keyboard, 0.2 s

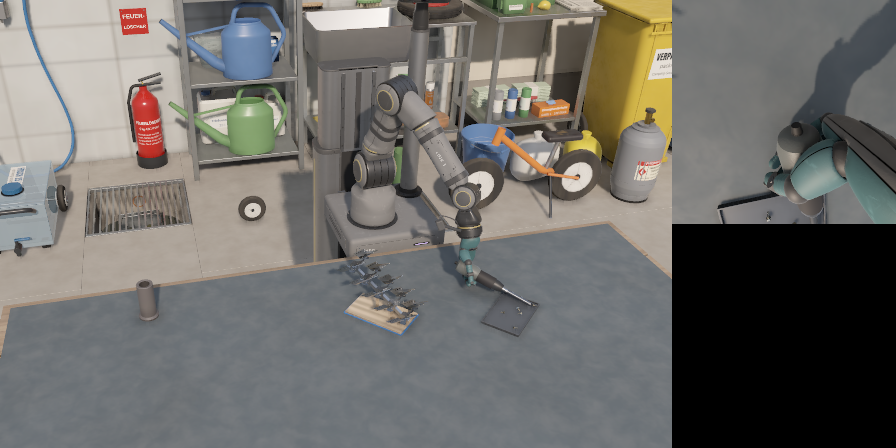R 354 1038 1443, 10 54 -84, 9 83 55, 2, tips 13 29 103, 17 45 105, 4 42 103. Base. Camera 1843, 1 52 86, 100 -1 0

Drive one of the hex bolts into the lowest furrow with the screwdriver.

> r8 s5 k5 q2 j2 x2
